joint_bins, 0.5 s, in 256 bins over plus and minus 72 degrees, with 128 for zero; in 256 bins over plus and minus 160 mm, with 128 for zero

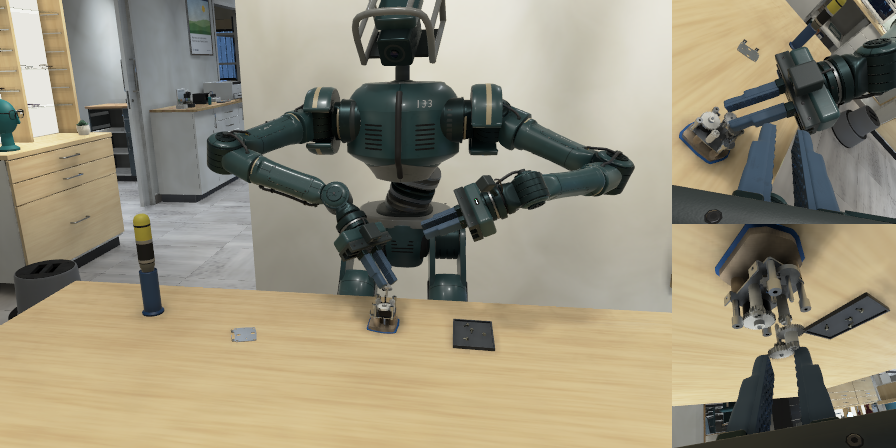R joints 81 35 -105 111 -137 37 -131, 479 4 100, 45 55 -70, -77 63 0, 18. L joints 52 57 -61 108 -55 46 -31, 443 88 200, 8 -92 -38, -84 -27 47, 15. Torso joints 361. Base. Camera 1529 118 530, -94 -19 -28, -19 98 -3

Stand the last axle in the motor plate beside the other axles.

123 128 128 125 123 125 129 1 128 128 128 128 128 128 128 34 128 128 128 128
